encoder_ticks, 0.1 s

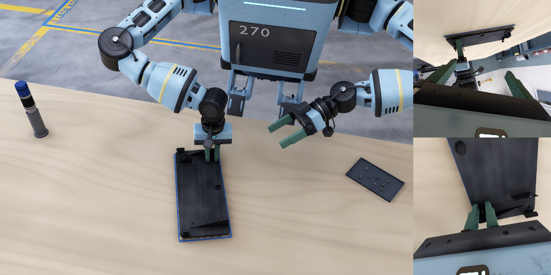R joints 97 33 -106 113 -116 72 -110, 398 -117 31, 7 1 -100, 29 -96 1, 15. L joints 98 57 -114 137 -13 -29 53, 389 71 163, 49 -76 -43, 85 31 42, 110. Torso joints 446. Base. Camera 1185 43 959, -67 -15 -72, -23 97 1
3150,2419,838,3337,729,2873,798,15,3162,2693,747,3604,1904,1723,2654,110,446,0,0,2048

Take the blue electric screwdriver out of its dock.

3157,2421,842,3342,736,2878,797,15,3161,2694,747,3604,1904,1723,2654,110,446,0,0,2048
